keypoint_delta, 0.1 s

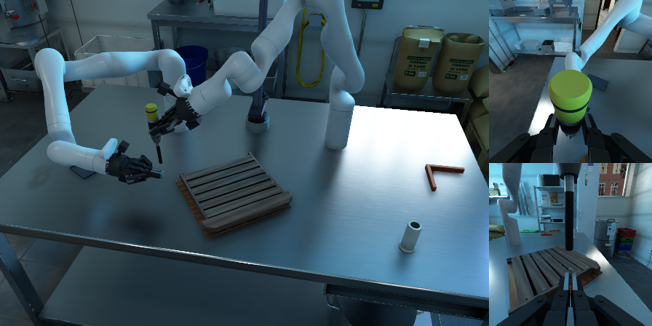R -284 788 966, 98 12 -19, -19 0 -98, 2. L -249 612 961, -80 59 10, 12 0 99, 31. Camera 914, 0 61 79, 100 0 0

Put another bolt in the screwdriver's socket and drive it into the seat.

R500500500499500496501500505 L499509500494498466502498527
